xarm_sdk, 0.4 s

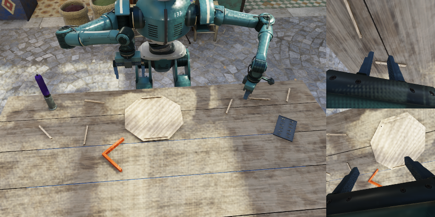R 371 -189 280, 0 0 -100, 0 100 0, 110. L 367 425 92, -7 0 -100, 79 -61 -6, 34. Base. Camera 1293 -118 1064, -66 6 -75, 9 100 0
right.set_servo_cartesian([371.3, -188.8, 279.8, 179.9, 0.2, 179.9])
right.set_gripper_position(850)
left.set_servo_cartesian([366.6, 425.2, 92.0, -176.7, 2.5, 52.5])
left.set_gripper_position(259)
base.move(0.0, 0.0, 0.0)

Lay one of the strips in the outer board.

right.set_servo_cartesian([371.2, -188.7, 279.9, 179.9, 0.2, 179.9])
left.set_servo_cartesian([369.6, 517.4, 94.8, -177.0, 0.3, 81.7])
